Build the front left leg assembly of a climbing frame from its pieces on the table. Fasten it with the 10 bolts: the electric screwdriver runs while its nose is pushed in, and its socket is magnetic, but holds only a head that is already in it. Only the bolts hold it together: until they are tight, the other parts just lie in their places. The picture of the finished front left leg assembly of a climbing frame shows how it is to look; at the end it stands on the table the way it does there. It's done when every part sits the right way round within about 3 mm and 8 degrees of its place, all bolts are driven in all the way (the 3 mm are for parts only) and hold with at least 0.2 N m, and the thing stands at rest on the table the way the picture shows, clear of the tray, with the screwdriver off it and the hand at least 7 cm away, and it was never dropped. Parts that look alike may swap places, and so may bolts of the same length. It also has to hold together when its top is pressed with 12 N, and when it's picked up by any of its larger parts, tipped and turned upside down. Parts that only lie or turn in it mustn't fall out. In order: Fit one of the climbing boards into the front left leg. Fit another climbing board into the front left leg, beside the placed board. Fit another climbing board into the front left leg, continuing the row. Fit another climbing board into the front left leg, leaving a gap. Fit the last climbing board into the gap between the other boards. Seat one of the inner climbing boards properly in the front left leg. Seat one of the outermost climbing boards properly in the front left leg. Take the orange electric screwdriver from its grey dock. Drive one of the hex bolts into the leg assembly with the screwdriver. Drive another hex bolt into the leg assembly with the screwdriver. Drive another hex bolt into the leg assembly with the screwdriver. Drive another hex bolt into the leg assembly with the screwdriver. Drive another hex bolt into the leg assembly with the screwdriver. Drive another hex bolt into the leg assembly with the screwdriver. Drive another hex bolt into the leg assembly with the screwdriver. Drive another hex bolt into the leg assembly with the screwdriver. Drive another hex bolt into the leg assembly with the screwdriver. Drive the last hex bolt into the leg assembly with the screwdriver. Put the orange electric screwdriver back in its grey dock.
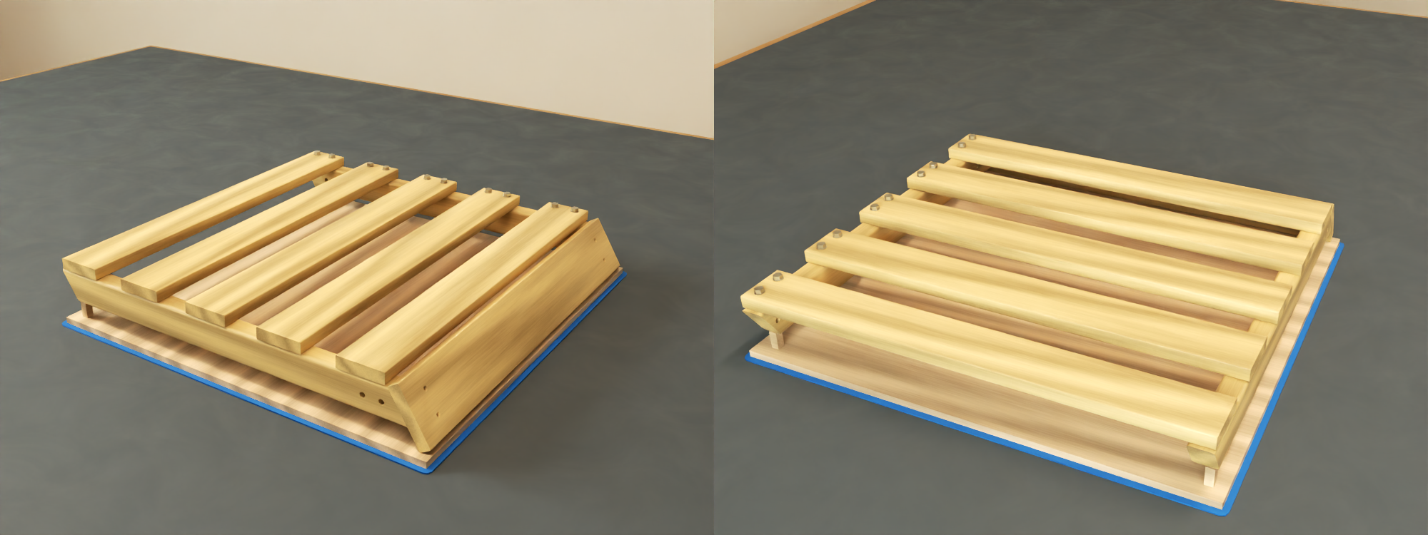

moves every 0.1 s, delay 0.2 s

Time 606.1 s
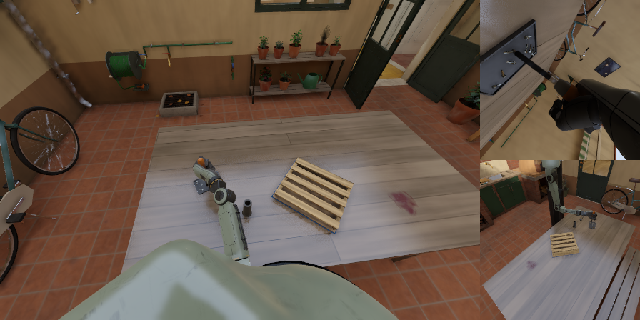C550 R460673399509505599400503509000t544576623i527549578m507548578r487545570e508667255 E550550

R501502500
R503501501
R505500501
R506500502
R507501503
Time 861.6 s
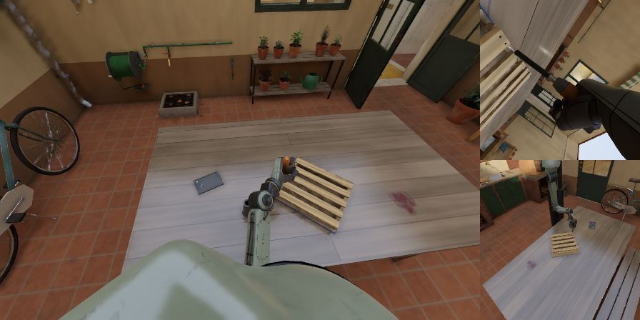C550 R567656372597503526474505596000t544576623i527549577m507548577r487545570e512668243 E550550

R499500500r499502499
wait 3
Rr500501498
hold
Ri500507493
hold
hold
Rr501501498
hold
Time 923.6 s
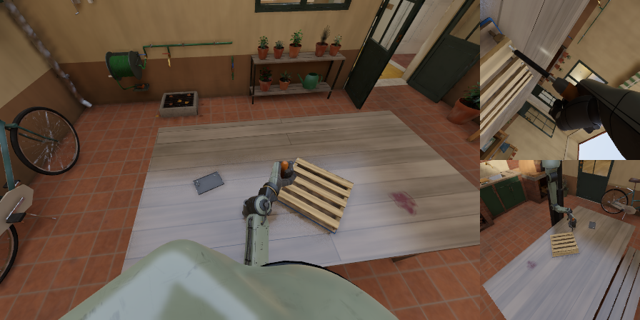C550 R565658368596503526474505596000t544576623i527549577m507548577r487545571e512668239 E550550

hold
R500499500
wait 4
Rm500506496
hold
hold
hold
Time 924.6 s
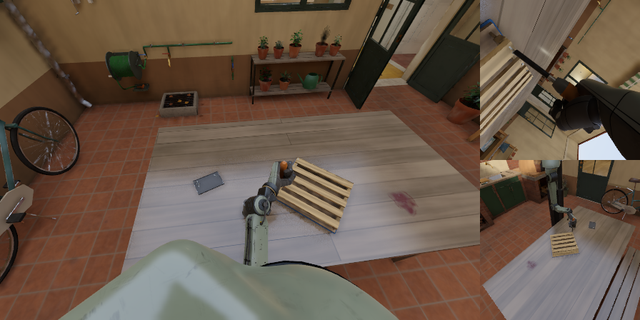C550 R565658368596503526474505596000t544576623i527549577m507548577r487545571e512668239 E550550

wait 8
R500500500
R500501500
R500502500
R500503500
R499503500
hold
R500500499
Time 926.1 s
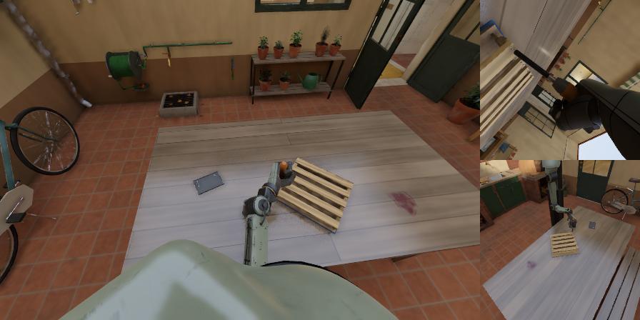C550 R564660368596503526474505596000t544576623i527549577m507548577r487545571e512668239 E550550

Rr499501498
R501500500
hold
hold
R500500500
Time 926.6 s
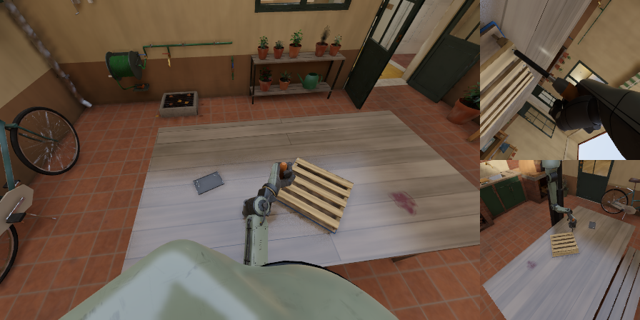C550 R565660368596503526474505596000t544576623i527549577m507548577r486545571e512668238 E550550

Rr500501497
R500500499
Rr501501497
R501501500
R501502501
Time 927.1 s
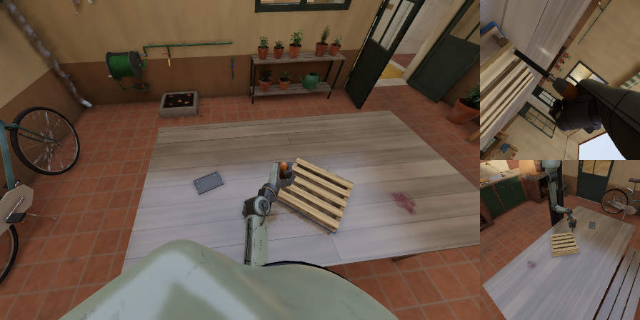C550 R565660368596503526474505596000t544576623i527549577m507548577r486545570e512668238 E550550

R501503501r500502498
R501504500i500508494
R501505500
R501505500
hold
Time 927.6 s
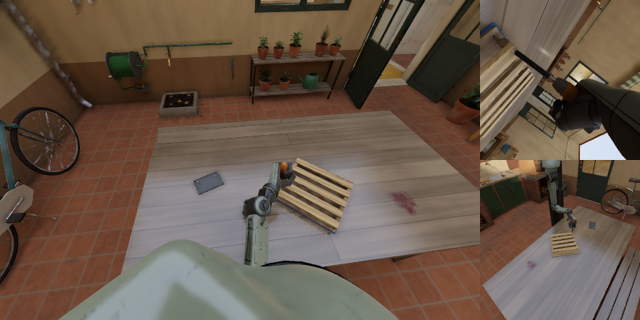C550 R565661369596504526474505596000t544576623i527550577m507548577r487545571e512668239 E550550

hold
hold
R500504501
Ri501507493
hold
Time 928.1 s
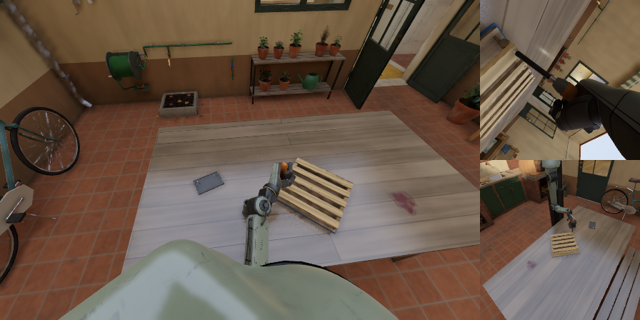C550 R565661369596505526473504596000t544576623i526550577m507548577r487545571e512668239 E550550

hold
hold
R500504499m501506497
Ri501507493
Rr500501498
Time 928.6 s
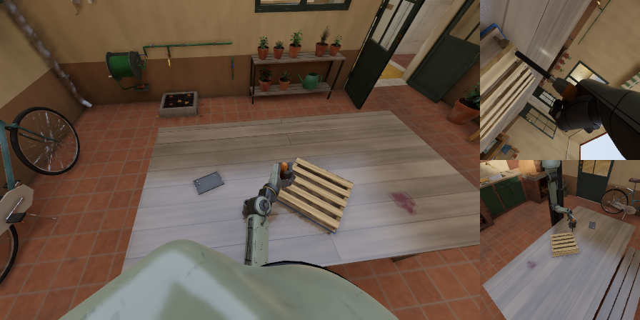C550 R565661369596505526473505596000t544576623i527549577m507548577r487545571e512668239 E550550

hold
hold
Rm500506496
hold
Ri501507493r499501497
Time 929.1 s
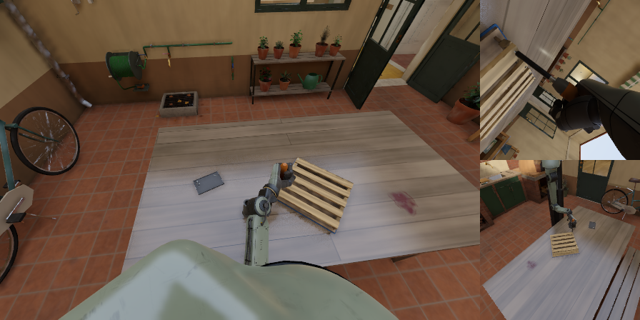C550 R565661369596505526473504596000t544576623i527549577m508548577r487545571e512668239 E550550

hold
Rm499506496
R500504501
hold
Rr500501498
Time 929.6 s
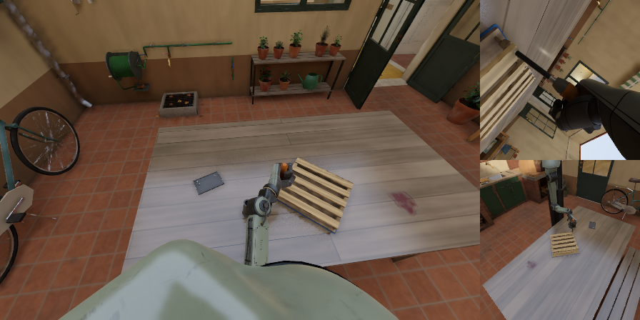C550 R565661369596505526473504596000t544576623i527549577m507548577r486545571e512668239 E550550

hold
hold
Rr501502498
hold
hold
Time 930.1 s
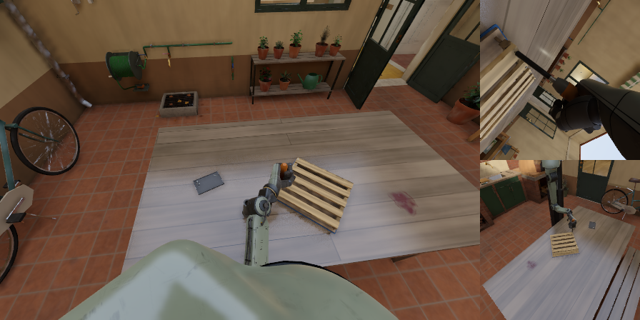C550 R565662369596505526473505596000t544576623i527549577m507548577r486545571e512668239 E550550

Rm501506497
R500504500
hold
hold
hold
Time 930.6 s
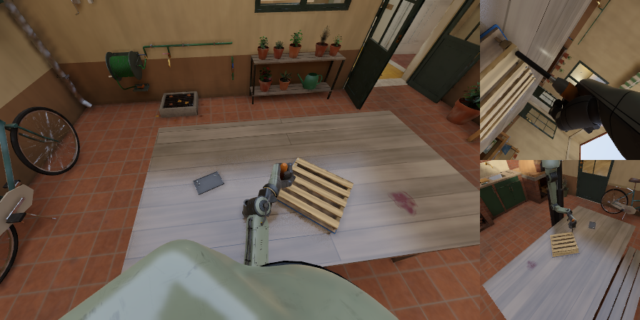C550 R565662369596505526473505596000t544576623i527549577m507548577r487545571e512668239 E550550

hold
R500504500
Rr499501497
hold
Rm499506496
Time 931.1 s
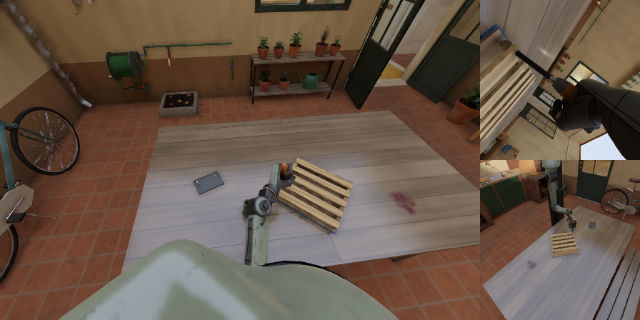C550 R565662369596505526473504596000t544576623i527549577m507548577r487545571e512668239 E550550

hold
hold
R500504499
hold
hold
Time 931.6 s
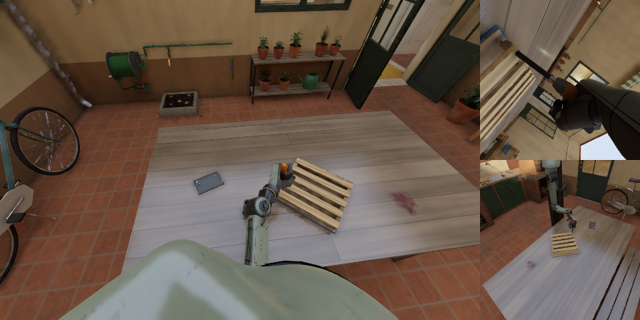C550 R565662369596505526473504596000t544576623i527549577m507548577r486545571e512668239 E550550

R500503501
Rr501502498
R500504501
Rm501506496
hold
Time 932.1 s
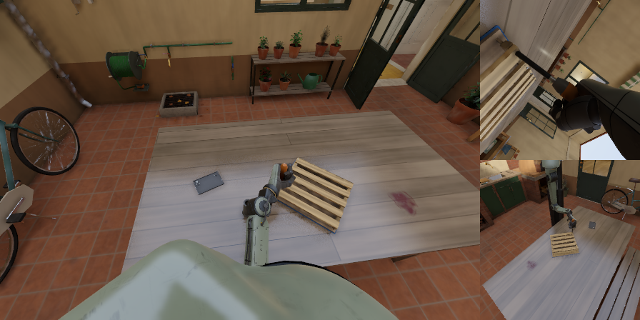C550 R565663369596505526474504596000t544576623i527549577m507548577r487545571e512668239 E550550

Ri501508494
hold
Rm500506496
Rr499501497
hold
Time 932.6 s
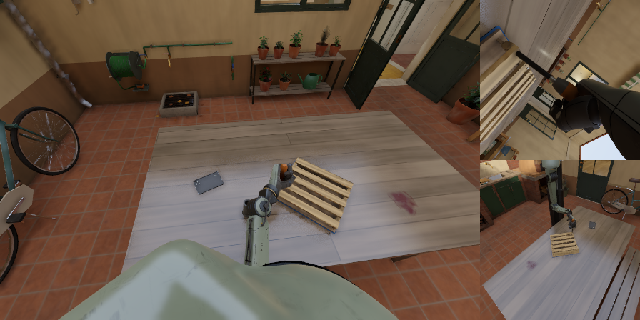C550 R565663369596505527473504596000t544576623i527550578m507548577r487545571e512668239 E550550

Ri501507493
hold
hold
hold
R500503500
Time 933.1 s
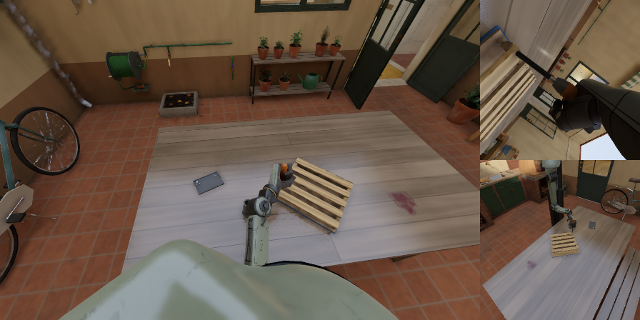C550 R565663369596505526473504596000t544576623i527549577m507548577r486545571e512668239 E550550

hold
hold
Rm499506496
hold
Rr501502498
hold
Rm500506496
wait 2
R499502500
R499500500r499501497
R498498500
R497496500
R498494500
R499491500i500507493m500506496
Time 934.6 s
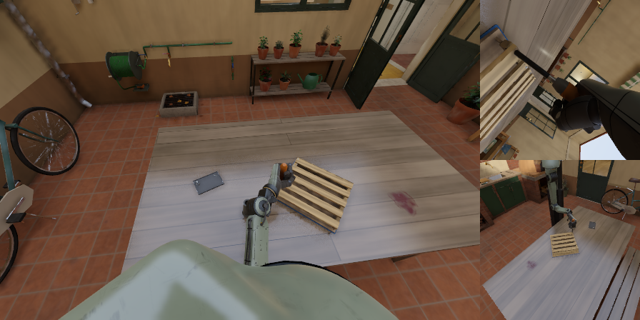C550 R565661368596504526474505596000t544576623i527549577m507548577r486545571e512668238 E550550

R499489499
R500493499r500502498
hold
hold
hold
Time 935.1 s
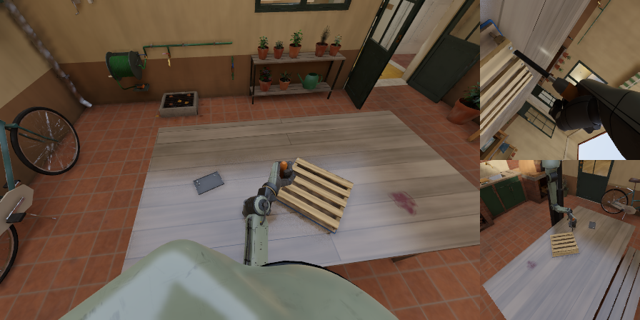C550 R565658368596503526474505596000t544576623i527549577m507548577r486545571e512668239 E550550

Rm501506496
Ri501507493
hold
Rm500506496
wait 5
Rm499506496
hold
hold
hold
hold
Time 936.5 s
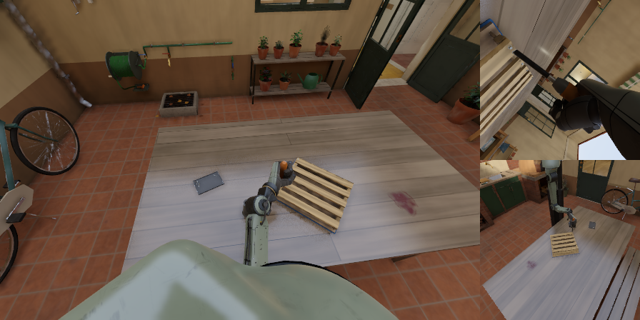C550 R565658368596503526474505596000t544576623i527549577m507548577r487545571e512668239 E550550

hold
Rm500506496
hold
hold
hold
hold
hold
hold
Rr500502497
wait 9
Rm501506496
hold
hold
hold
hold
Rm500506496
hold
Rm499507496
hold
hold
hold
hold
hold
hold
hold
R498497500
R495495501
R488494503500499501500r500501498
R479495505500498501500
R467497508500497501500
R459500511500496501500
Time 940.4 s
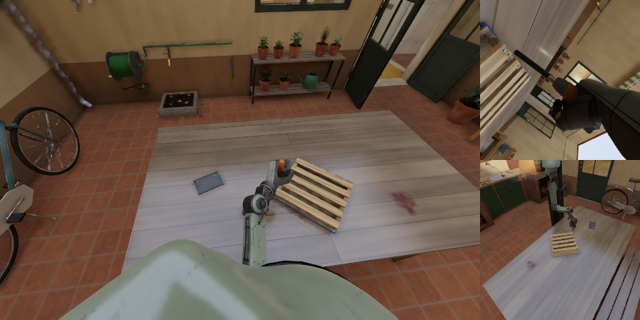C550 R559656369596503528472505596000t544576623i527549577m507548577r487545571e512668240 E550550

R455502512500495501500
R454504511500495501500
R453504510500495501500
R453504510500495501500
R452504510500495501500
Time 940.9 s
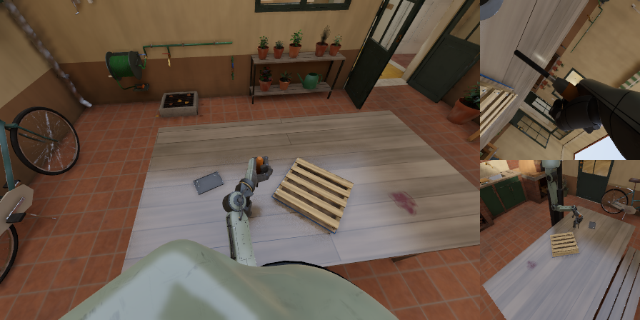C550 R534657376593503536464504593000t544576623i527549577m507548577r487545571e511668244 E550550

R451505511499495501500
R452506512499494502500
R453505512500494502500r499502498
R453505510500495501500m500506496
R453504509499495501500
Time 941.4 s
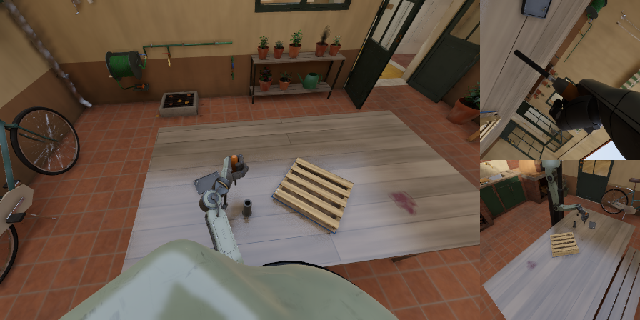C550 R510660381590504544456504590000t544576623i527549577m507548577r487545571e508668250 E550550

R453503510499495501500
R454502511500495502500
R454503511500495502500
R454504511499495501500r500502498
R456506510499495501500
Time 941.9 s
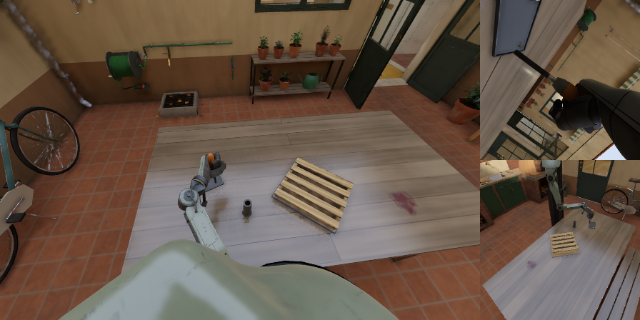C550 R481663388585505552447504585000t544576623i527549577m507548577r486545571e497665261 E550550

R460507509500495502500
R470509507500496501500r501501497
R481510505499497501500
R491510502
R497507501
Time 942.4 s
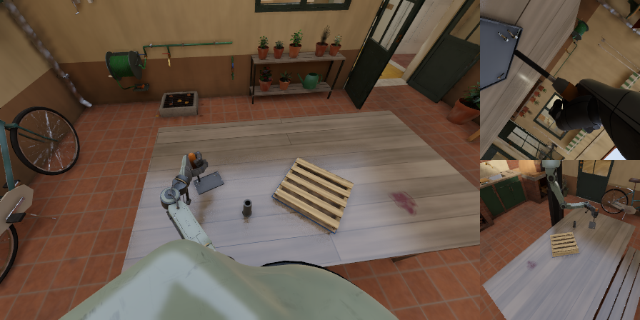C550 R463667392581504558442504581000t544576623i527549577m507548577r487545571e489662267 E550550

R500505500
R500502500
R500501500r499502498
hold
hold
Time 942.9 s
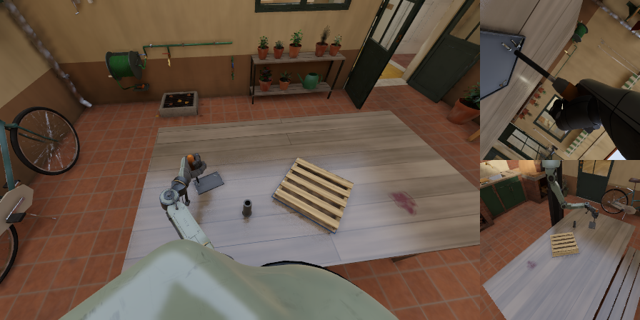C550 R461670393581505559441504581000t544576623i527549577m507548577r487545571e488661268 E550550

hold
hold
hold
hold
hold
hold
hold
hold
Rm501507496
Rr500501497
hold
hold
Rm500507496
hold
Rm499507496
hold
Rr500502498
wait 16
Rm500506496
hold
hold
R500501500
R501502500
R502503500
R502504499
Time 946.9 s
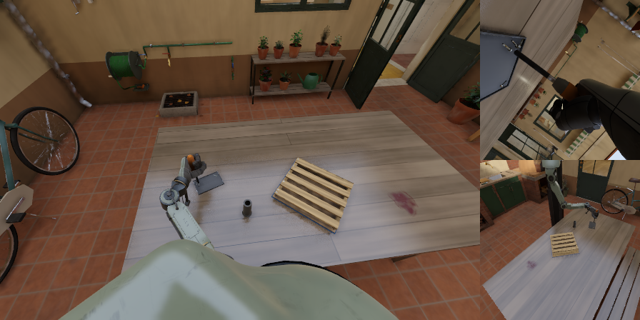C550 R461671393581505559441504581000t544576623i527549577m507548577r487545571e488661268 E550550

R502504499
R501503500
hold
R500501500
R501501498
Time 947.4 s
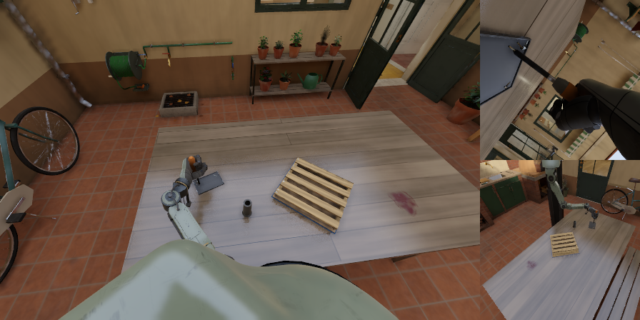C550 R462673393581505559441504581000t544576623i527549577m507548577r487545571e489661267 E550550

R501500496
R502500495500501500500r500501497
R502500494500502500500
R502500492499503500500
R503500491499503500500
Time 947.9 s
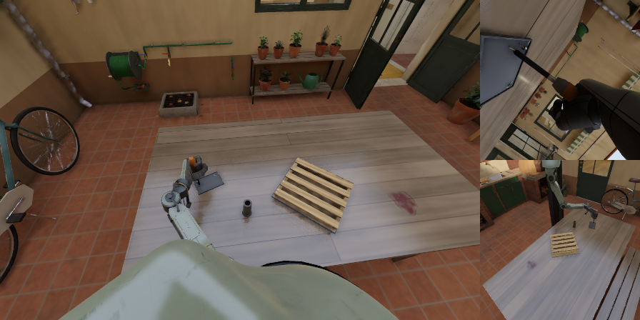C550 R462673392581505558442504581000t544576623i527549577m507548577r487545571e489662267 E550550

R503500490500504500500
R503500490500504500500
R504500491500504500500
R504500491500504500500r500501498
R503499490500503500500
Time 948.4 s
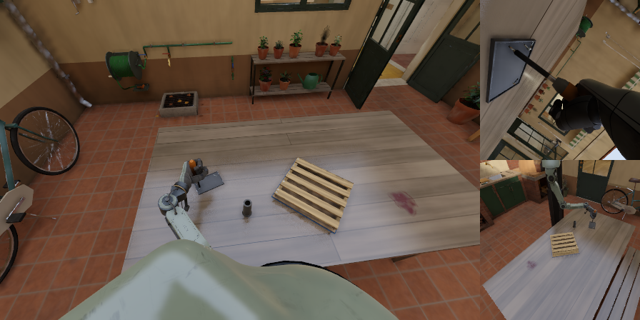C550 R464673386585506553447504585000t544576623i527549577m507548577r487545570e489662265 E550550

R503499490500503500500
R501500492i501507492m500507496r500502498
R499500494500500500500
R499500495500499500500
R500499497500499500500
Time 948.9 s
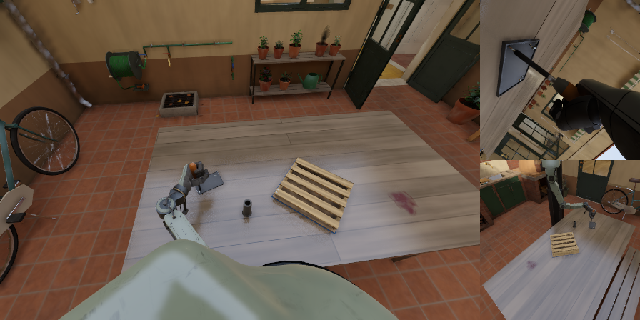C550 R466673381587505549451504587000t544576623i527549577m507548577r487545571e490663263 E550550

R500498499499499500500
R500496500
R500495499
R500494499i500507493
hold
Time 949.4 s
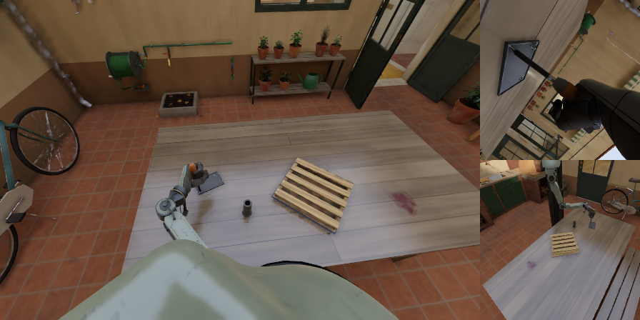C550 R465672380586505550450505586000t544576623i527549577m507548577r487545571e491663262 E550550

hold
hold
hold
Ri501507493
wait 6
R500499500500500501500
hold
hold
hold
hold
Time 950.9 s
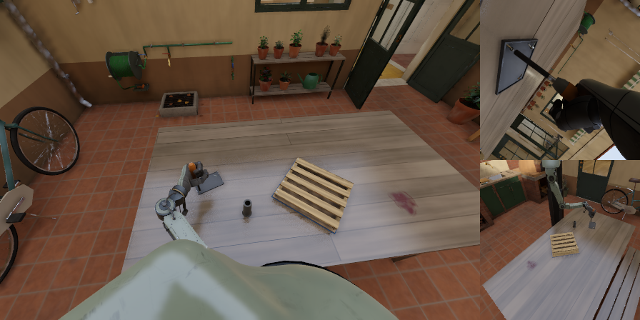C550 R465671380586505550450504586000t544576623i527549577m507548577r486545571e491663262 E550550

hold
hold
Rr499501498
hold
hold
hold
hold
Rr500502498
hold
hold
hold
hold
hold
Rr500501497
hold
hold
Rr501502498
hold
hold
hold
hold
Rr499501498
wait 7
R502501503498498502500
R503502507496496504500i501508494
R506504514491493507500
R508507521487490510500
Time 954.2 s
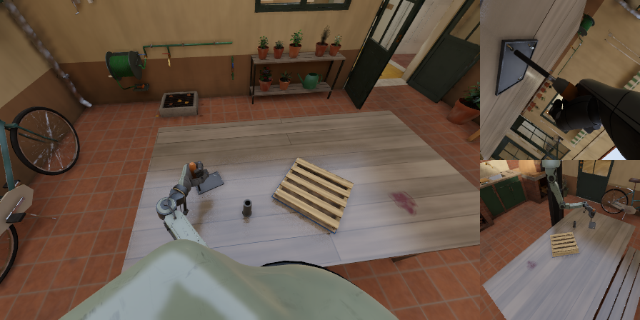C550 R466672381585508552448505585000t544576623i527549577m507548577r486545571e491664262 E550550

R508509523486489511500r500502497
R506510523486489511500
R504510522486488511500m499506495
R503511521486488511500
R501513521486489511500
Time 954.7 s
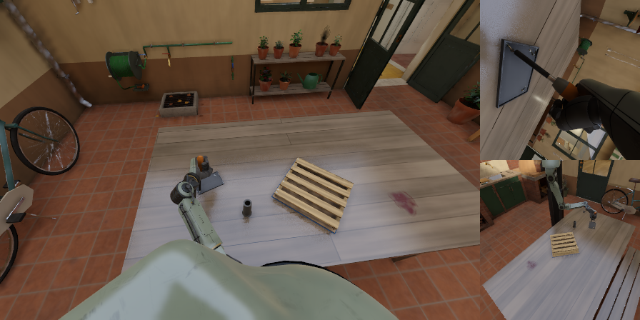C550 R468679394570537561430515570000t544576623i527550578m507548577r487545571e495663266 E550550

R500514521486489511500i501507493
R499515520486488512500
R497517519485487512500
R496519519484487512500m500507496
R494521518484487513500
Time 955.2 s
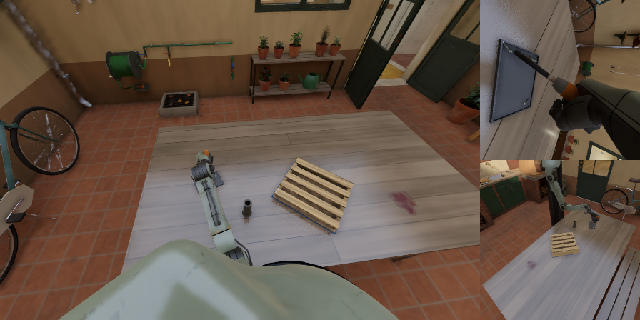C550 R467689405547565560414516549000t544576623i527549577m506548577r487545571e497659279 E550550

R492523516483487513500i500507493
R492523513484488512500
R492520511486489511500
R495516506490492508500
R498511503495496504500m501507496
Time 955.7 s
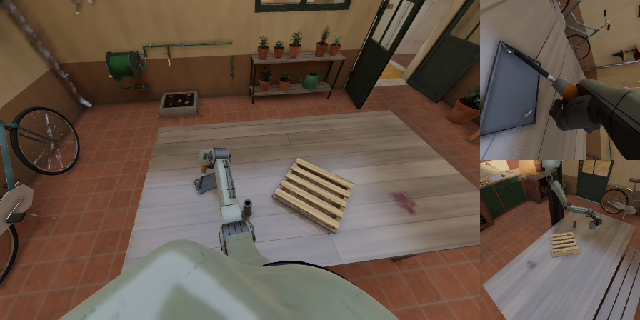C550 R461703413519587546403508524000t544576623i527549577m507548577r487545571e499648298 E550550

R498507499497499502500
R499503499
Ri501507493
hold
hold
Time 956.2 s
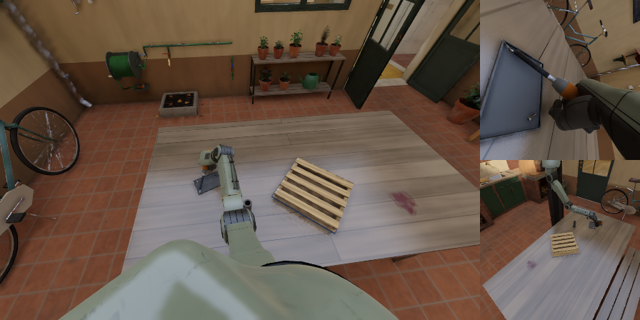C550 R460707414514589542402506521000t544576623i527549577m507548577r487545571e500645302 E550550

hold
hold
Rm499507495
hold
Rr500501498
hold
Rm500507496
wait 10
Ri501507492m501507496
hold
hold
hold
hold
Rm500507496
Ri500507493r500502498
hold
hold
Rm499507496
hold
hold
hold
hold
Rm500507495
hold
hold
hold
hold
hold
Rm501507496r500501497
Ri501507493
hold
hold
hold
hold
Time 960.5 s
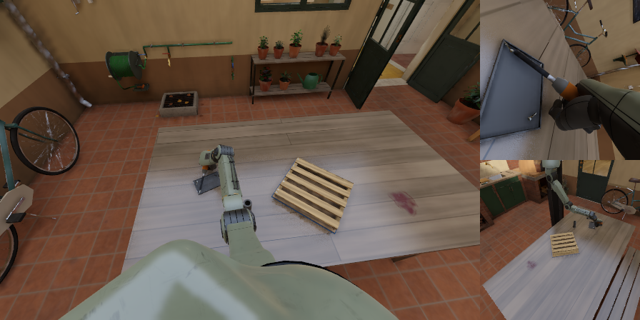C550 R460707414514589542402506521000t544576623i527549577m507548577r487545570e500646302 E550550

hold
R500499499
R500500498m499507496
R500501497r500502498
R500501498
R500502498
R500502498
R500501498
R500501498500500499500
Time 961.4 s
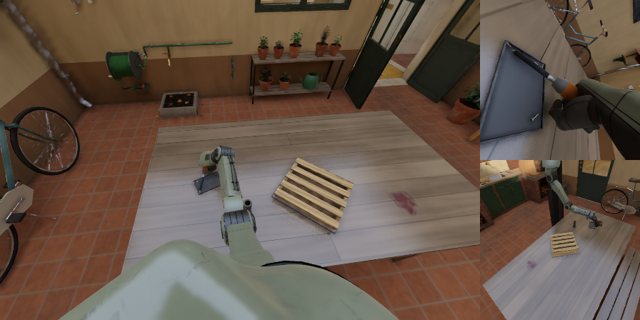C550 R460708413514590542402506521000t544576623i527549577m507548577r487545571e500646302 E550550

R501500497499501497500
R503499496498504493500
R505498495498506489500
R506497494498507486500m501507495
R507497494497509484500
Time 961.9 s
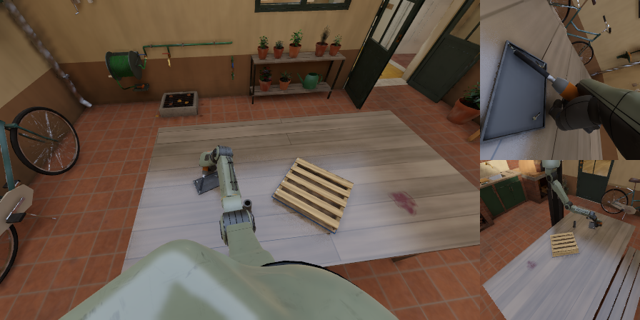C550 R462708412522589539404513525000t544576623i527549577m507548577r487545571e498646301 E550550

R506497494497509484500
R506496493497509485500
R505495493497509484500m500507496
R504494494497509484500
R504494495497509484500
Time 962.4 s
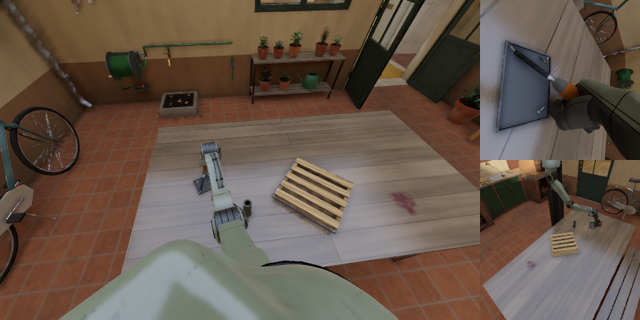C550 R468706409552581528417540538000t544576623i527549577m507548577r487545571e490642304 E550550

R503494495497508486500r499501497
R501495496498505490500
R500496496499503495500
R499496497
R499497497
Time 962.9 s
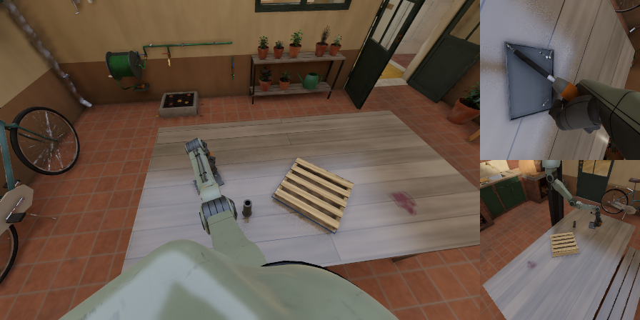C550 R471703407572568516434560545000t544576623i527549577m507548577r486545571e484636308 E550550

R499497497
R499498497500500500500r500502498
R499498498
R500498499m499507496
R500497500
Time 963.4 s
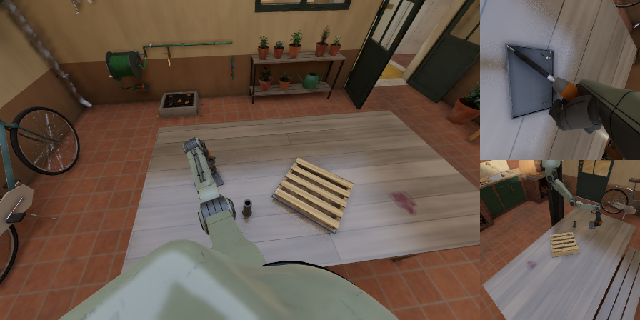C550 R471702406573567516435560546000t544576623i527549577m507548577r486545571e483637307 E550550

R500495503
R501492506r501502498
R502491506
R501493505
R500494504r500501497
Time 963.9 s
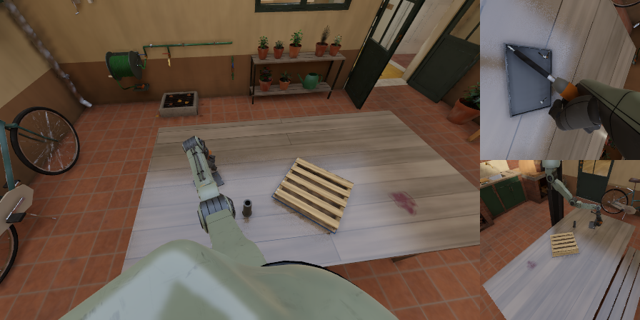C550 R471700408573566516435560546000t544576623i527549577m507548577r487545571e483636309 E550550

R500496502m500507495
hold
hold
hold
hold
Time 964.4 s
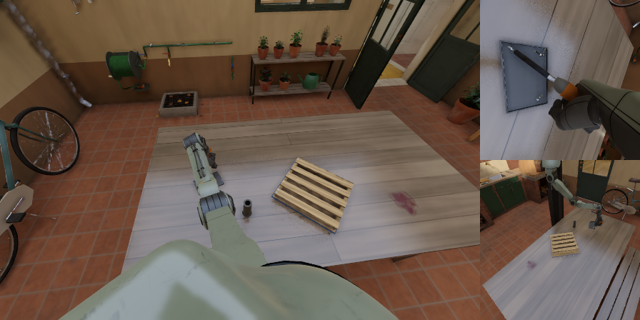C550 R471698409573567516435561546000t544576623i527549577m507548577r487545571e483634310 E550550

Rr499501498
hold
hold
Rm501508496
hold
Rr500502498
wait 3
Rm499507496
hold
hold
Rm500507495
hold
hold
Rr500501497
hold
